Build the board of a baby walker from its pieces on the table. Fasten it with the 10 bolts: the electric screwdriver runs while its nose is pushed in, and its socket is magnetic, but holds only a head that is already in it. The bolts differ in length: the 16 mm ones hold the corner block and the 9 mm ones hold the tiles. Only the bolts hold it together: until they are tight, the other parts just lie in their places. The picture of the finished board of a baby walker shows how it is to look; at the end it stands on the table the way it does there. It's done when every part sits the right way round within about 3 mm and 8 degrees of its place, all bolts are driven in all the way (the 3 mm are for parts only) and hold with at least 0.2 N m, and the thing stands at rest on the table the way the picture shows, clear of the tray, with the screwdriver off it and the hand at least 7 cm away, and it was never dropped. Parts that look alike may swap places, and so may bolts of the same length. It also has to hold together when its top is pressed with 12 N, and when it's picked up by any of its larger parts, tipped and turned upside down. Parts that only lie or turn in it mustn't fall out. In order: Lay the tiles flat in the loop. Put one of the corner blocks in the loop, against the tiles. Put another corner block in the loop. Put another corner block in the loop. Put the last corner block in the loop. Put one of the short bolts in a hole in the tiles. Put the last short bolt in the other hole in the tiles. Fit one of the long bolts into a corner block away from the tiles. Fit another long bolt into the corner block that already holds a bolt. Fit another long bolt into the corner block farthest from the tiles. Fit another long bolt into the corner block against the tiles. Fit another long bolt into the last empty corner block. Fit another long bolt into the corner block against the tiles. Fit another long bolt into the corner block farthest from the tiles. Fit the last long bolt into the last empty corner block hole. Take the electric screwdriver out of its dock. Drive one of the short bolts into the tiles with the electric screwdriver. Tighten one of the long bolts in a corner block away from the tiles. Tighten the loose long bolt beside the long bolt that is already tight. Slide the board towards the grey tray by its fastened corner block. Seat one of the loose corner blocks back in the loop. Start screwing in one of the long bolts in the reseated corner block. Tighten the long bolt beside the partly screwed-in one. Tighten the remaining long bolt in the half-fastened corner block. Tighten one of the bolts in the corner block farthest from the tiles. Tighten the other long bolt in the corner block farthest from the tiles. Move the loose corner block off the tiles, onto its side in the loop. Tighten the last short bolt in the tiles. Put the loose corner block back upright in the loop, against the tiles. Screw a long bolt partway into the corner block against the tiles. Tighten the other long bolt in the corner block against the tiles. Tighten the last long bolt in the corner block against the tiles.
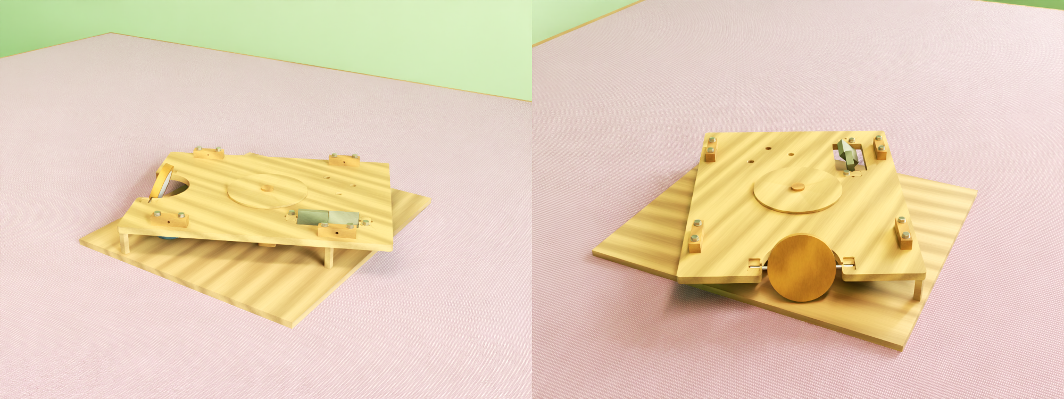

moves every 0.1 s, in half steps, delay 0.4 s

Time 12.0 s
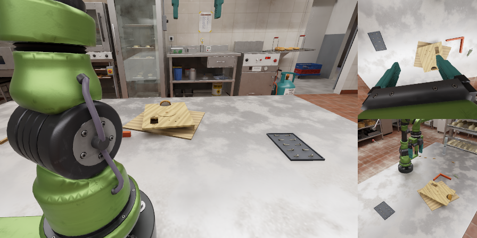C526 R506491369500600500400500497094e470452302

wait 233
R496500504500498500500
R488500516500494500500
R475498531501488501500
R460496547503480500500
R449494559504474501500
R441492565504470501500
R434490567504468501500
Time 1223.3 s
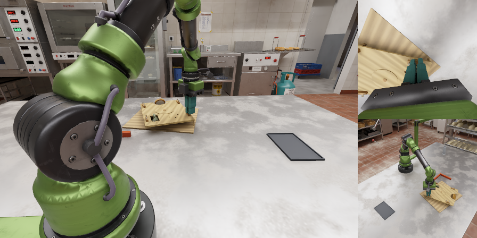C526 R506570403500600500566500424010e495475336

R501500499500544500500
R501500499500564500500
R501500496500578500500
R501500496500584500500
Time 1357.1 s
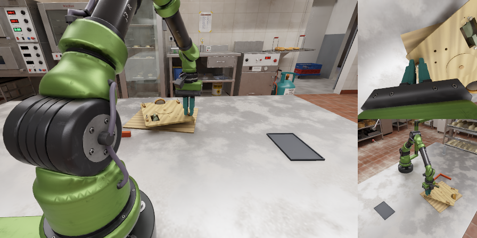C526 R504571401501600500402501518012e479471340

R504500501500424500500
R503500503500424500500
R503500503500422500500
R502500504500422500500
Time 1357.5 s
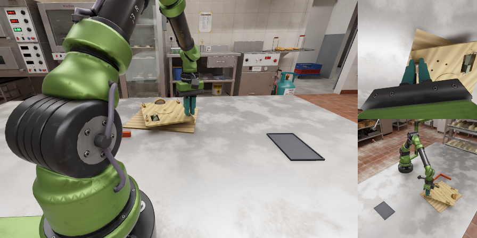C526 R505571401500600500408500462012e483471339

R502500504499422499500
R502500504499422499500
R502500504500424500500
R502500504500424500500
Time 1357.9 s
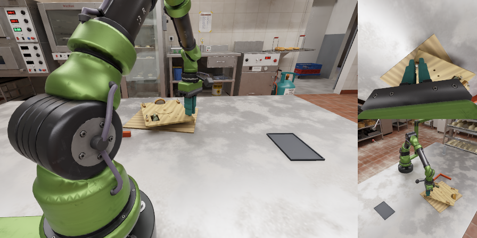C526 R506571401500600500443500418012e487472338

R500500503500422500500
R499500504500422500500
R499500504500428500500
R497500503500442500500
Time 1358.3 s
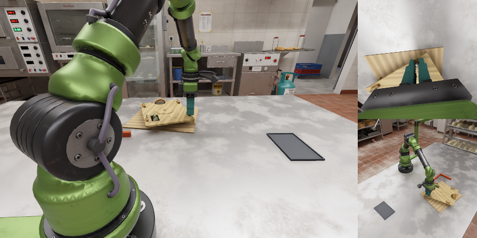C526 R506571402500600500496500400012e491473337

R499500501500460500500
R500500500500480500500
hold
hold
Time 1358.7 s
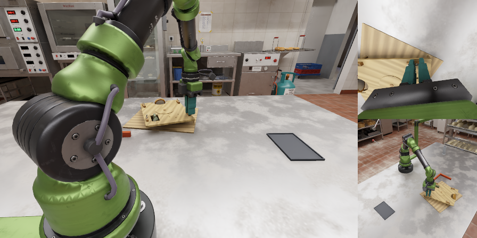C526 R506571403501600500550500413012e494475336

R500500500500500500500
hold
hold
hold
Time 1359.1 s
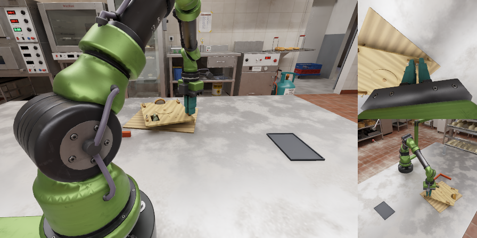C526 R506571403500600500566500424012e495475336

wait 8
R501500501
R501500501500500500497
R501502501500500500508
hold
hold
R500500500500500500497
R500500500500500500497
hold
hold
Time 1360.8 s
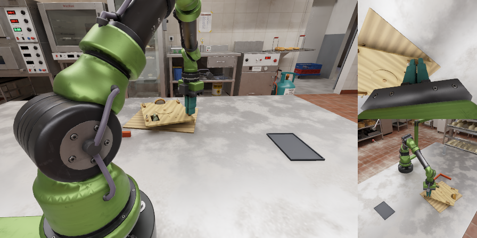C526 R506571403500600500565500424010e495475336

hold
hold
R500500500500504500500
R500500500500518500500
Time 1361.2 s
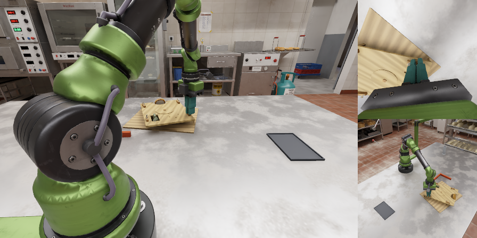C526 R506571404500600500565500424006e495475336

R503500500500534500500
R501500499500554500500
R503500497500570500500
R503500497500578500500
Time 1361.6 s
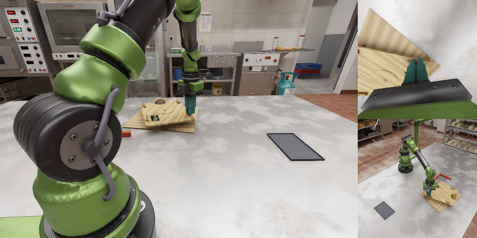C526 R506571403500600500563500423006e495475336

R501500496500578500500
R501500496500576500500
R501500496500576500500
R498500496499578499500
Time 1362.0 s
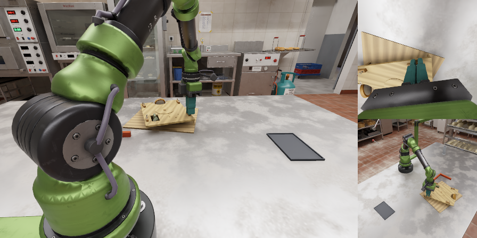C526 R506571403500600500526500403006e493474337

R498500496499578499500
R498498496500578500500
R498498496500578500500
R497498497500578500500
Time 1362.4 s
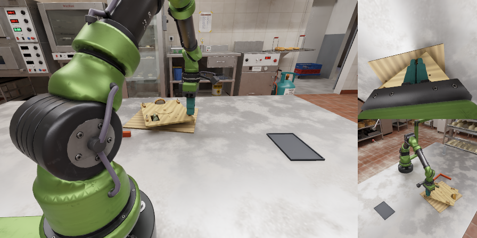C526 R506571402500600500469500405006e490473338

R497498497500578500500
R497498497500578500500
R497498497499576499500
R496498499500576500500
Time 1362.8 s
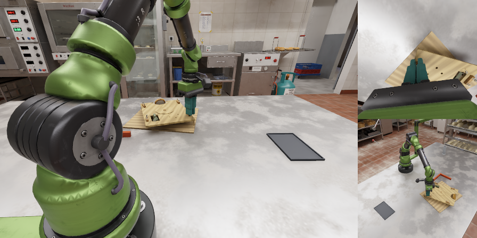C526 R506571402500600500422500437007e486472339

R497498500500578500500
R496498502500578500500
R496498502500578500500
R496498502500578500500
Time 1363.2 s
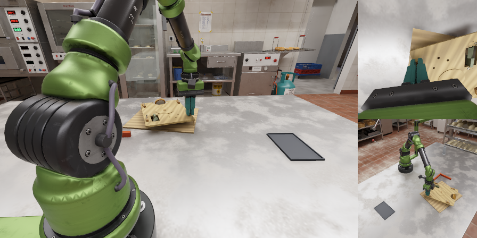C526 R505571401500600500401500489007e481472340

R496500502500578500500
R497500503500576500500
R497500503500576500500
R499498504500578500500
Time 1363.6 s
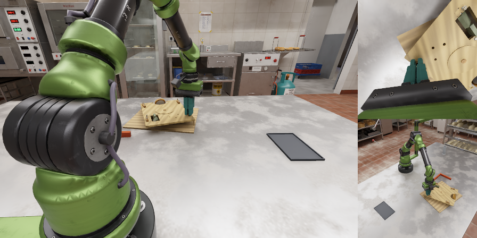C526 R504571401500600500411500545007e477472341

R499498504501578499500
R499498504501578499500
R499500504500574500500
R499500504500560500497
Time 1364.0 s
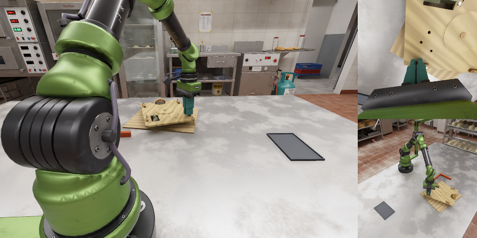C526 R504571402500600500449500586007e473473343

R499502504501542501506
R499502501501522501500
hold
hold
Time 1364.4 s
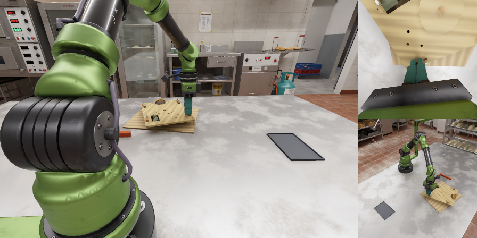C526 R504571402500600499502501600005e469474345

hold
R500500500
R500500500500496500500
R500500500500482500500
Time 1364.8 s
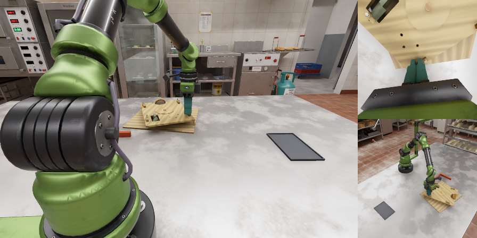C526 R503571403500600500517500599012e467475346

R500500497501464499500
R500498497500444500500
R501498496499430499500
R503498497500424500500
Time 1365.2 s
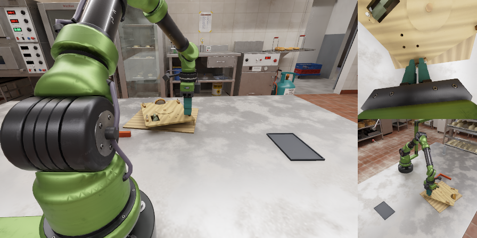C526 R503571403500600500514500599012e467475346

R501500496500422500500
R501502496500422500500
R501500496500422500500
R504500498500424500500
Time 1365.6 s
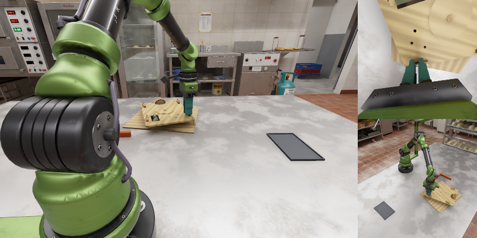C526 R503571402500600500471500596012e470473344

R504500498500424500500
R504500498500422500500
R503500500499422499500
R503500500499422499500
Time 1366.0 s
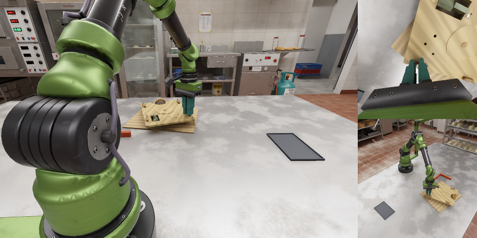C526 R504571401500600500423500564012e474472342

R504500498500422500500
R506500500500424500500
R504500501500424500500
R501500501500422500500
